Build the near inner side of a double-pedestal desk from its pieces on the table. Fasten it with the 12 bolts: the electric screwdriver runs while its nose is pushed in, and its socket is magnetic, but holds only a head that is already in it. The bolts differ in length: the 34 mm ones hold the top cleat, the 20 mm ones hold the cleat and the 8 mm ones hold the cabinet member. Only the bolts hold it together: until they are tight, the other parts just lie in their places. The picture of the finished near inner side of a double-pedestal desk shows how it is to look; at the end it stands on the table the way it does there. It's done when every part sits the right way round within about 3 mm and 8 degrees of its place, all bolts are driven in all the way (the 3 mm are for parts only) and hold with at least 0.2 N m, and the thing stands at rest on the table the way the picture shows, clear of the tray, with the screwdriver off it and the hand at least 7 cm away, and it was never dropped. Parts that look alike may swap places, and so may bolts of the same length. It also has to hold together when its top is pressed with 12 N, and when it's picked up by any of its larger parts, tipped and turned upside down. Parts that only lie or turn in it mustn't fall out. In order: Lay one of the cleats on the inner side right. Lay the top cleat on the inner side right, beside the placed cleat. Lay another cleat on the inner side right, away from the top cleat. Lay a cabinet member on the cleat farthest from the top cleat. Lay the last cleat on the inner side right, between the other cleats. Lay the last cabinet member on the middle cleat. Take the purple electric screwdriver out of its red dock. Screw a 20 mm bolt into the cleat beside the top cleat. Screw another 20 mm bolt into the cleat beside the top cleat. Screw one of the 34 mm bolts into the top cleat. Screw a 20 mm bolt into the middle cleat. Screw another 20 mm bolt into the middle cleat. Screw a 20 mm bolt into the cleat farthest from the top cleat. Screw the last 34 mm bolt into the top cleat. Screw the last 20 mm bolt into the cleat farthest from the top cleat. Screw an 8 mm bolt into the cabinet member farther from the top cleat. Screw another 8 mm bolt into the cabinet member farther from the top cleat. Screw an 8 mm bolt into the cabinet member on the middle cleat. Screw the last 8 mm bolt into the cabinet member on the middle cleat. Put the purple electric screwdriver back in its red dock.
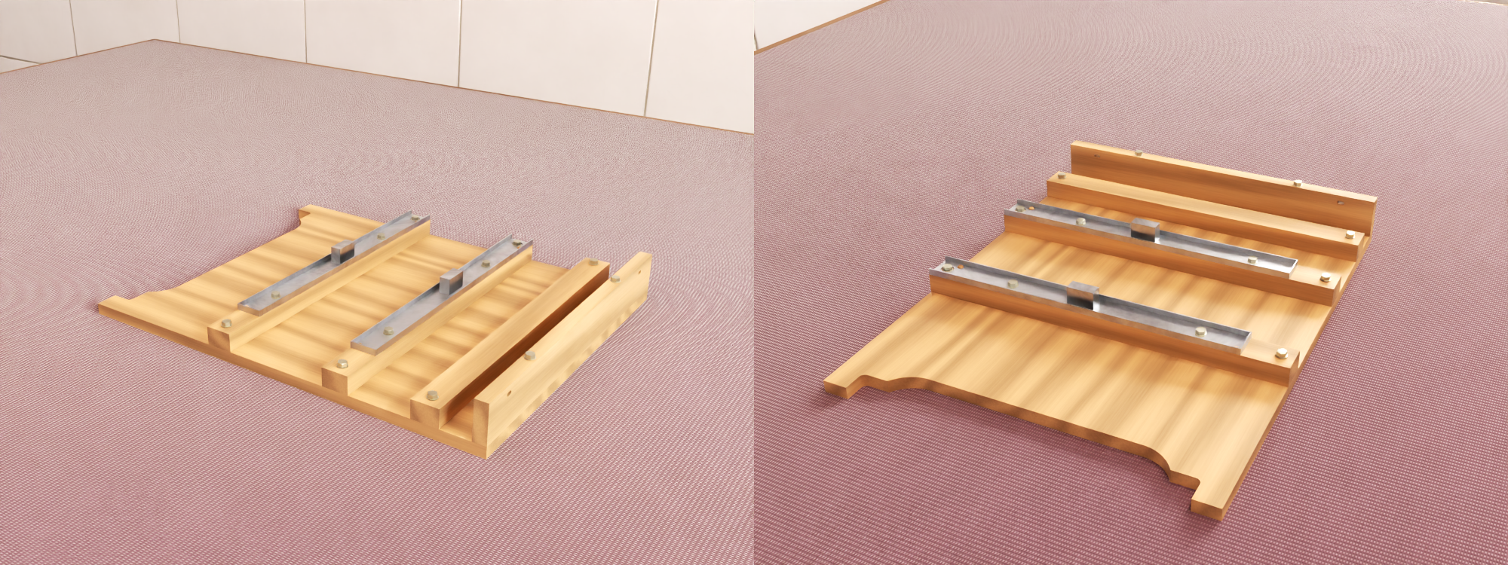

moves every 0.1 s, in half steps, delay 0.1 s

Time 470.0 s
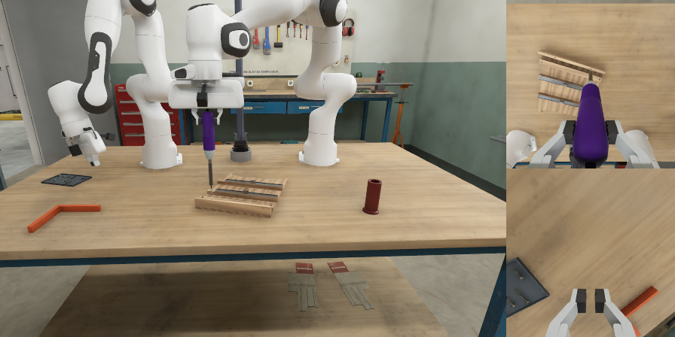C520 R357588502523597498580480444010e389444550 L472541451500600500400500497034e558456529

R407528544497476522500
R411532543497476522500
R413532542499476522500
R427534540500480519500
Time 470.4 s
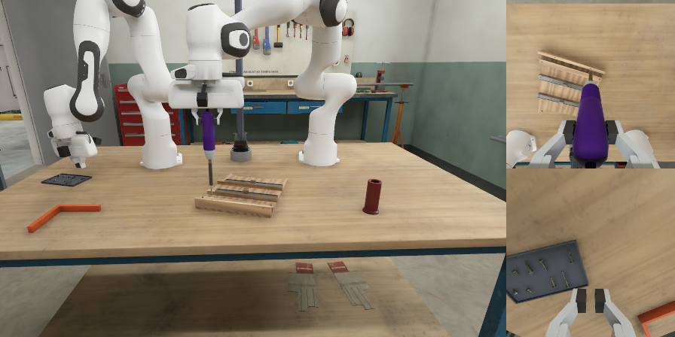C520 R338594511508600498591491460010e380447543 L472541451500600500400500497034e558456530

R445532530499484515500
R466530518499490511500
R482524508
R494516502
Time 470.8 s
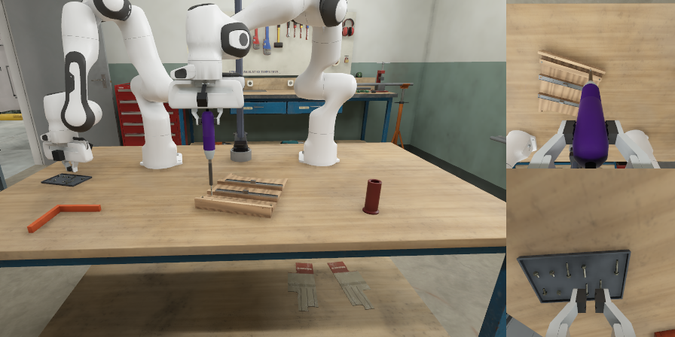C520 R327600517500600498595499470010e372452538 L472541451500600500400500497034e558456529

hold
R500502500
hold
hold
hold
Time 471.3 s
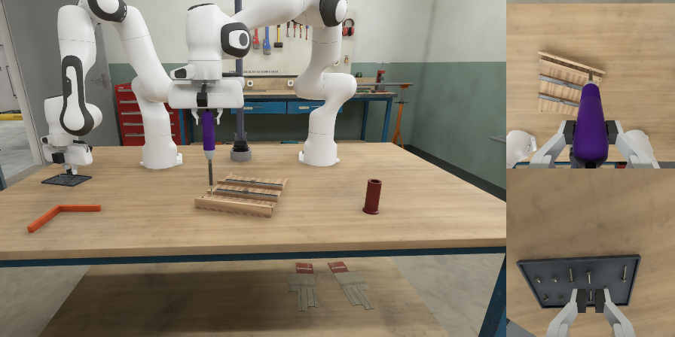C520 R327601517499600498595500469010e371452537 L472541451500600500400500497034e558456529

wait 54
R497502503 L499498503
R497506503500498500500 L499500503
R497512503500496500500 L499504503
R498514501 L500508500
R500516500500498500500 L500510500
